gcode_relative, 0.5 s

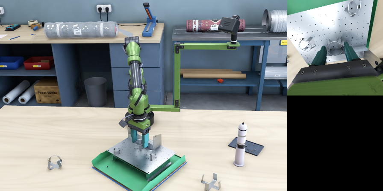R 374 55 110, 0 0 -100, -58 -82 0, 57. Camera 1553 246 907, -90 -13 -42, -12 99 -4

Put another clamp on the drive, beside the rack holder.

G91 G1 X4.3 Y-6.2 Z40.1 A-0.1 B0.0 C-1.5 S61.3
